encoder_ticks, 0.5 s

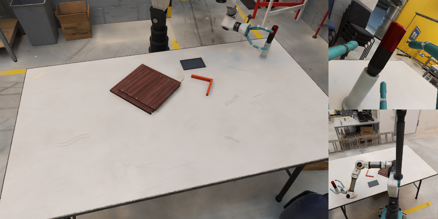R joints 97 -6 -135 83 -164 97 43, 751 -3 911, 97 -26 2, -26 -97 2, 120, tips 0 -66 200, 57 33 200, -57 33 200. Torso joints 314. Base. Camera 604 -1507 1783, -23 62 -76, 94 35 1
3147,1975,514,2995,184,3155,2542,120,0,-66,200,57,33,200,-57,33,200,314,0,0,2048

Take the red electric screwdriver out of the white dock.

3165,1960,529,3086,210,3245,2555,120,0,-66,199,57,33,200,-57,33,199,314,0,0,2048
